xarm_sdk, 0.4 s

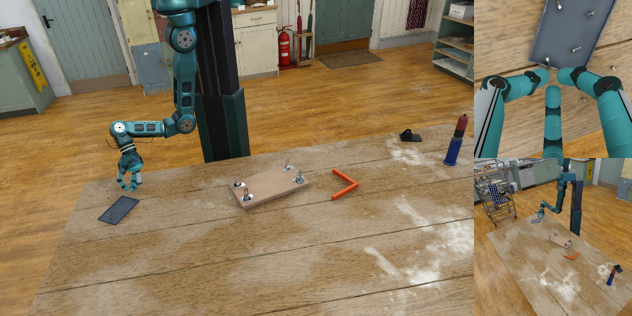R 392 -174 69, 25 -15 -96, -16 -98 11, 11, tips 0 -14 153, 12 7 153, -12 7 152. Base. Camera 1107 736 870, -72 -40 -56, -41 90 -11
arm.set_servo_cartesian([391.6, -174.2, 69.3, 173.2, -15.6, -7.7])
arm.set_gripper_position(63)
arm.move_thumb(0.0, -13.8, 152.6)
arm.move_index(12.2, 7.1, 152.8)
arm.move_middle(-11.6, 6.7, 152.2)
base.move(0.0, 0.0, 0.0)

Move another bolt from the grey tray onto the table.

arm.set_servo_cartesian([403.2, -178.5, 72.8, 156.3, -18.2, 24.1])
arm.set_gripper_position(62)
arm.move_index(11.6, 6.7, 153.0)
arm.move_middle(-11.9, 6.8, 153.0)
